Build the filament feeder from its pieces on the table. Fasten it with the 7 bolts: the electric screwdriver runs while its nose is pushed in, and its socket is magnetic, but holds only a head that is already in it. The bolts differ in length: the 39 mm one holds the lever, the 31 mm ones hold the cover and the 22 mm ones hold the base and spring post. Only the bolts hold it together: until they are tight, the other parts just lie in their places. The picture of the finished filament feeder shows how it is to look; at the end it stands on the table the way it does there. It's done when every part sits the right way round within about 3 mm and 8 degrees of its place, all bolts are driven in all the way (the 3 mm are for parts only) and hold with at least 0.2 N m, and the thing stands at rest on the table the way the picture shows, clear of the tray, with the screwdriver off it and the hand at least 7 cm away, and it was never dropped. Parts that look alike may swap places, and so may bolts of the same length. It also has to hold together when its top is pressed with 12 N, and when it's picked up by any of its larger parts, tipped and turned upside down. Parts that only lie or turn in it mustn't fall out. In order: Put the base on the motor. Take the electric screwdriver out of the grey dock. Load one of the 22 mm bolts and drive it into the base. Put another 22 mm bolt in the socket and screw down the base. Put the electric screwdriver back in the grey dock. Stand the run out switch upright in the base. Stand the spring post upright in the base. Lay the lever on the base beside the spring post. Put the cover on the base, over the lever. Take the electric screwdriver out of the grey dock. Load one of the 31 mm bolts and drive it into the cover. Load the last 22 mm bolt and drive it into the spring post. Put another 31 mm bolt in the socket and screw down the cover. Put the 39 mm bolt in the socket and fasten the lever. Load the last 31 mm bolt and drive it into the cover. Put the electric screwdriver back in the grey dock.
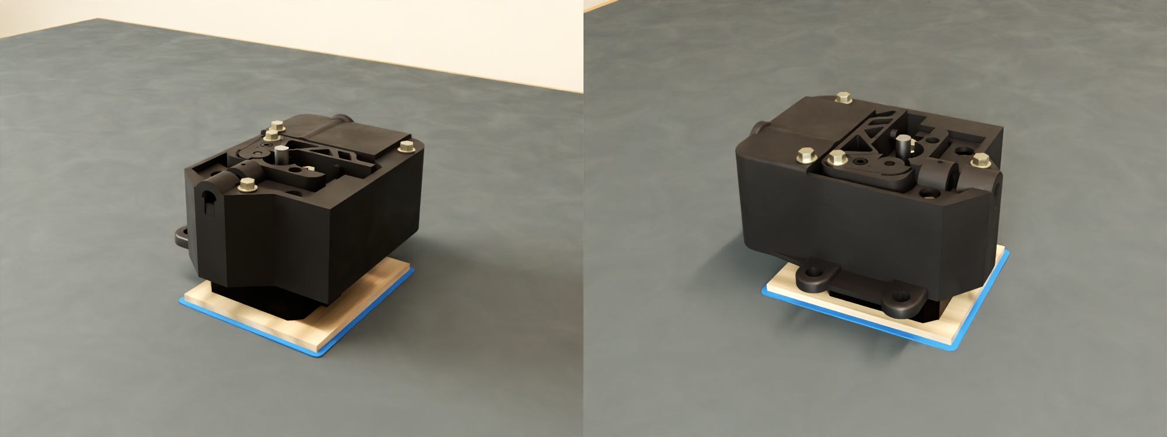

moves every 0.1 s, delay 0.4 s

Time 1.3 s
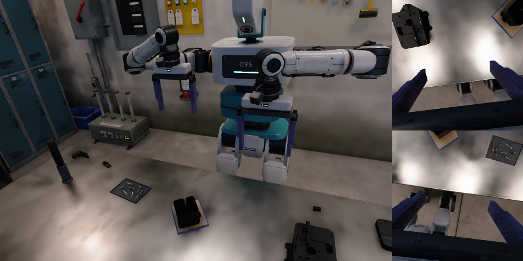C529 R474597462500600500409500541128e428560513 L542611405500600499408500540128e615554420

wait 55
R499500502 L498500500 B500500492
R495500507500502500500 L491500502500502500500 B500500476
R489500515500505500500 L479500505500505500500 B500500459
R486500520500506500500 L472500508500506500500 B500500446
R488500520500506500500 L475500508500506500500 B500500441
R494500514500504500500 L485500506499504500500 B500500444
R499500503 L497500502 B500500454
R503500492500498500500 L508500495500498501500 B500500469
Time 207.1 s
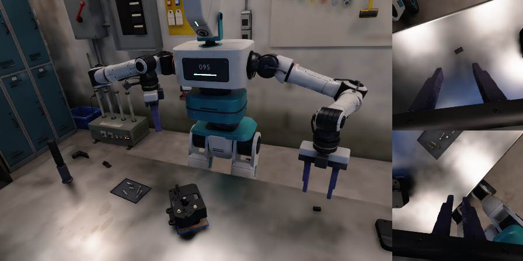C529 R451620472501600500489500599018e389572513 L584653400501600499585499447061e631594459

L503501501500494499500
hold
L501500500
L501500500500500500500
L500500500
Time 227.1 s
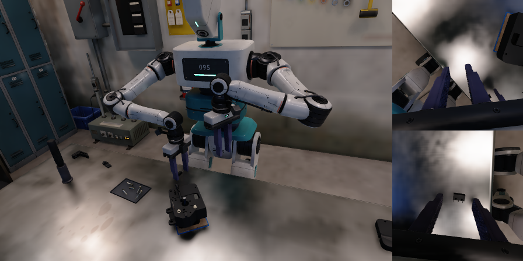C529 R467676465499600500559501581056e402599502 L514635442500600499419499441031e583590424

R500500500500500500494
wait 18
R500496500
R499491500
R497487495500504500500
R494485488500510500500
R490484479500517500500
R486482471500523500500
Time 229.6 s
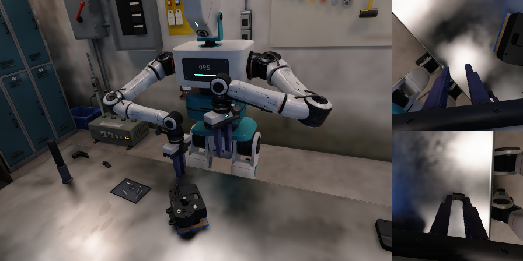C529 R467675465499600500559501581022e402599501 L514635442500600499419499441031e583590424

R485481465500526500500
R486480462499527501500
R487480461499527501500
R488480461500527500500
R490481462499528500500
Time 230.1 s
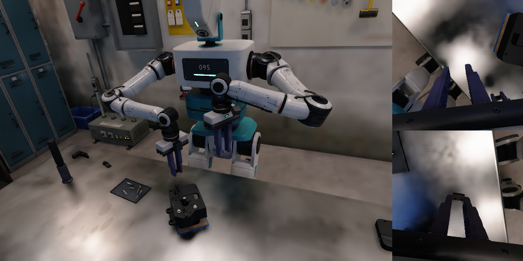C529 R463667456499600500577500564022e402595500 L514635442500600499419499441031e583590424

R492483463499528500500
R493484464499527500500
R494485466499527500500
R496487469499527501500
R499490473499527501500
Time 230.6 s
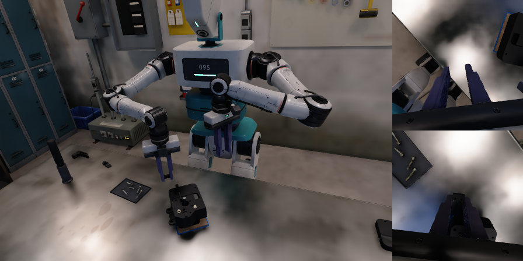C529 R457656435500600501599500516022e408590492 L514635442500600499419499441031e583590424

R502493477499528500500
R503495481499528500500
R505498486500527500500
R506500491500527500500
R508503498499527501500
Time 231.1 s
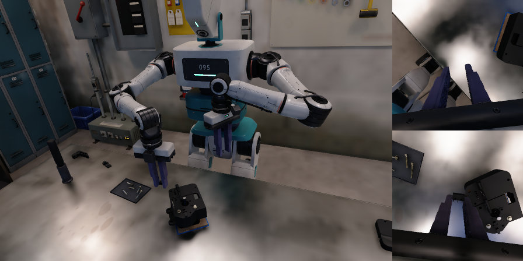C529 R454648417500600501593500464022e419585482 L514635442500600499419499441031e583590424

R511506505499527500500
R512509510500525500500
R511510513501522499500
R509508512501517500500
R505506509500511500500
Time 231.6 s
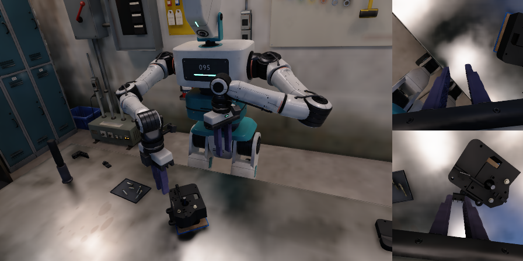C529 R458648411500600500561500421022e426585479 L514635442500600499419499441031e583590424

R503503505500505500500
hold
hold
hold
hold
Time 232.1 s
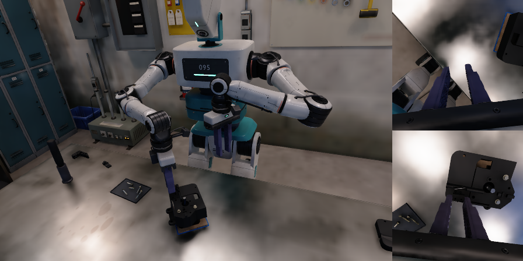C529 R463652417501600500529500404022e424589481 L514635442499600499419499441031e583590424

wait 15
R501502499500501500500
R501503499
R501504499
R501504500499501500500
R501504500
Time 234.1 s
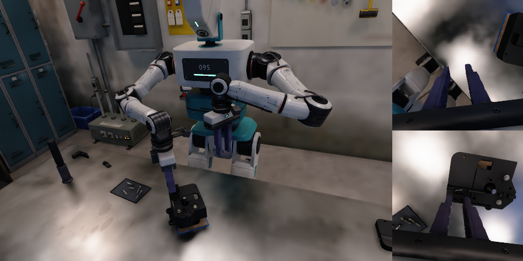C529 R463652417501600500527500404022e424589481 L514635442500600499419499441031e583590424

R500504500
R500503500
R500503500
R499503500
R499502500
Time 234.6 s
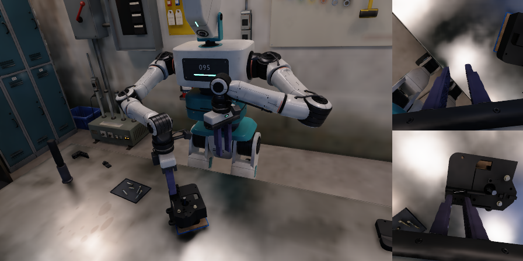C529 R464654417501600500526499403022e424590481 L514635443500600499419499441031e583590424

R500502500
hold
R500502500
hold
hold
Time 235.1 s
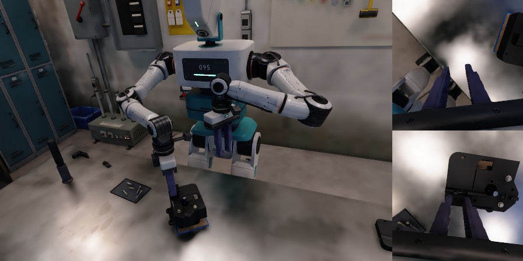C529 R464656417501600500526499403022e424591481 L514635442499600499419499441031e583590424

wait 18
R500502500501500500514
R500502500501500500509
hold
hold
hold
hold
hold
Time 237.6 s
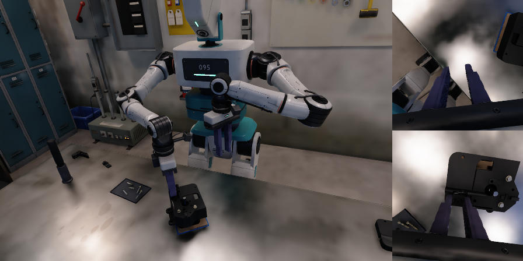C529 R464656417501600500526500403024e424591481 L514635443499600499419499441031e583590424

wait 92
R500499500
R500495500
R499490500
R498487502500502500500
R495486505500506500500
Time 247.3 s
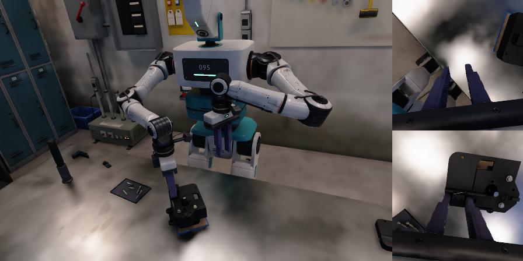C529 R464656417501600500526500403031e424591481 L514635442500600499419499441031e583590424

R485486513500511500500
R476486521500514500529
R469488528500514499500
R465492533501513500500
R464496535501511500500
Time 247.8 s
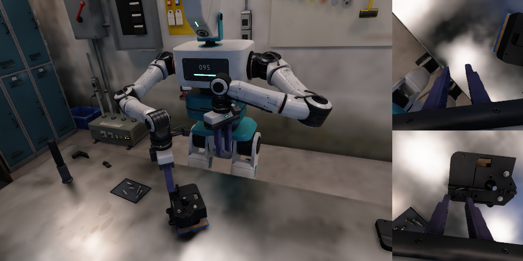C529 R462650419501600500520500402031e422589481 L514635442499600499419499441031e583590424

R464499537501510500500
R463500537501510500500
R462501536501509500500
R462503536501509500500
R463504535501509500500
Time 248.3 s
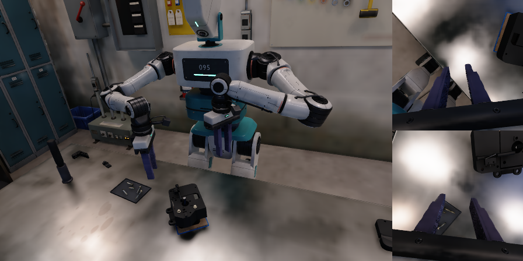C529 R443645435501600499495499400060e404590495 L514635442499600500419499441031e583590424

R463506535501508500500
R463506535501508500500
R462507535501508500500
R462508534501508500500
R462509534501509500500
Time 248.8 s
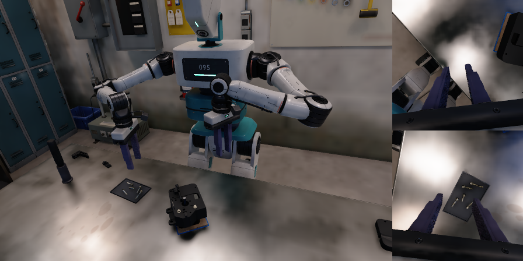C529 R421646454501600499477499403060e388590518 L514635443499600500419499441031e583590424

R463510534501509500500
R463512534501509500500
R463513533500510501500
R464514533500512501500
R466516532500513500500
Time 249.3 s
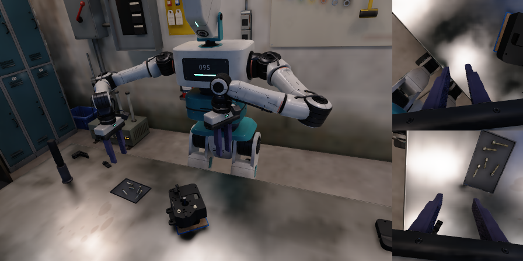C529 R400651473501600500462500408060e382587543 L514635442499600500419499441031e583590424

R472519527500513500500
R478520521501513501500
R487516513501510501500
R495510506500506500500
R499505502500503500500
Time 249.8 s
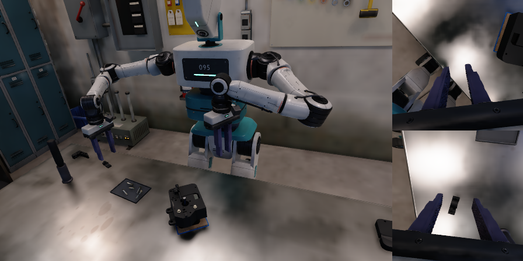C529 R379659490501600500442500418060e382582563 L514635443499600499419499441031e583590424

hold
hold
hold
hold
hold
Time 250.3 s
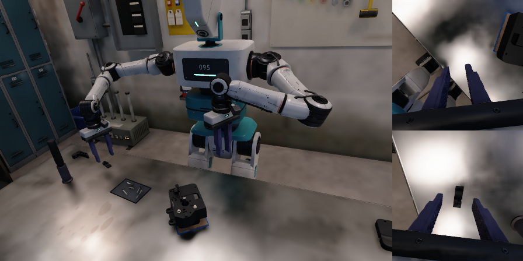C529 R374665495500600500432500427060e383581567 L514635442500600499419499441031e583590424

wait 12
R499502500
R498507500
R499513500500499500500
R499519500
R499520500
R500516500501500501500
R501510499
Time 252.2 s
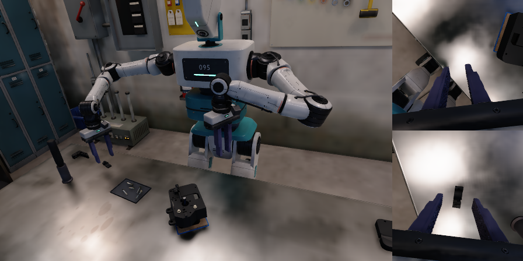C529 R374667495500600500432500427060e383581567 L514635442499600499419499441031e583590424

R500504500
hold
R500500500
R500500499499500500460
R500500500499500500460
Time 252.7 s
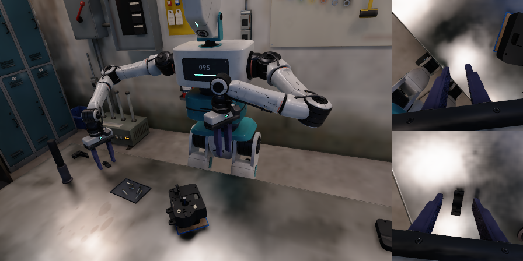C529 R374675495500600501433501426060e383584564 L514635442500600499419499441031e583590424

R500500500500500500460
R500500500
R500500500500500500460
hold
R500500500
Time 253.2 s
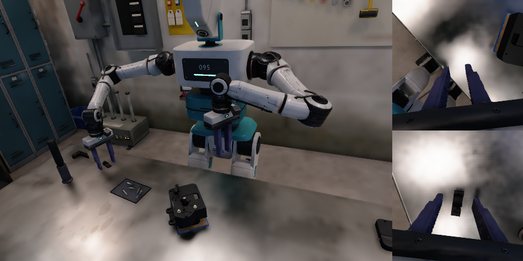C529 R374676495500600500433500426060e383584565 L514635442500600499419499441031e583590424

hold
hold
R500500500500500500492
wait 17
R500498500 L499499500
R500494500 L498495499500499502500e503494499
R500489500500501499500e499493501 L495488498500499505537e507487499
R502484499499502496500 L490478497500498508500e511479499
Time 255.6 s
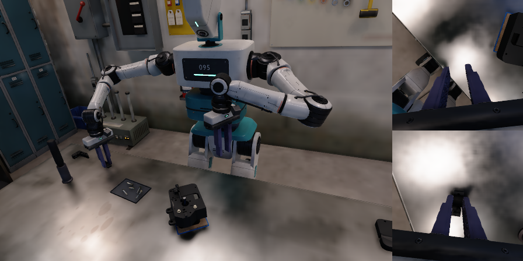C529 R374676495500600500433500426019e383584565 L514635442500600499419499441031e583590424

R505483498498504492500e500494503 L484471495500497512500
R508484495498507489500 L476467492500496514500e506486499
R512482491497509486500 L468466488501496515500
R517478486496509485500 L461469485500496516500
R524479482497509485500 L458476485500496516500
